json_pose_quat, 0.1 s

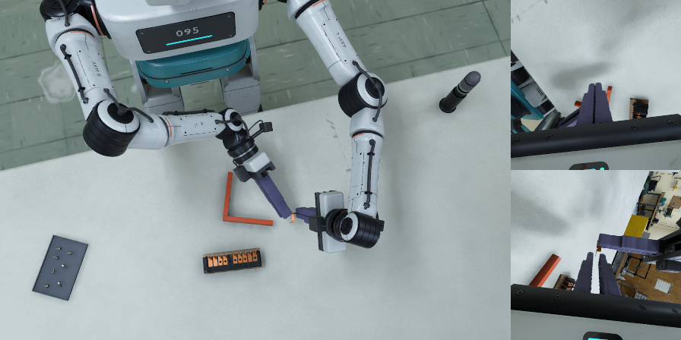R 512 135 104, 81 36 -46, 38 27 88, 12. L 524 179 99, -38 -27 -88, 92 -13 -36, 1. Base. Camera 727 7 1278, -27 7 -96, 22 97 1
{"right": {"position": [0.512, 0.135, 0.104], "rotation": [0.300, 0.433, 0.737, 0.424], "gripper": 0.012}, "left": {"position": [0.524, 0.179, 0.099], "rotation": [0.032, -0.711, -0.661, 0.238], "gripper": 0.001}, "base": [0.000, 0.000, 0.000]}

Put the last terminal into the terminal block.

{"right": {"position": [0.518, 0.137, 0.101], "rotation": [0.302, 0.436, 0.735, 0.422]}, "left": {"gripper": 0.000}}
